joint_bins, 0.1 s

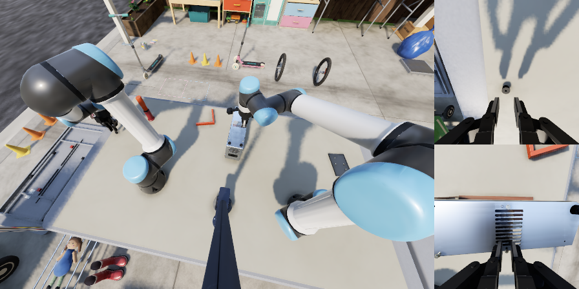R joints 34 5 109 117 98 126, 424 -51 196, 13 -9 -99, 99 -3 13, 14. L joints -64 16 118 125 103 -61, 335 801 55, -27 -4 -96, 5 -100 3, 25. Camera -95 12 846, 48 9 -87, 18 -98 0

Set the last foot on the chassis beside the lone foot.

128 128 128 128 128 128 42 133 135 120 116 138 138 71
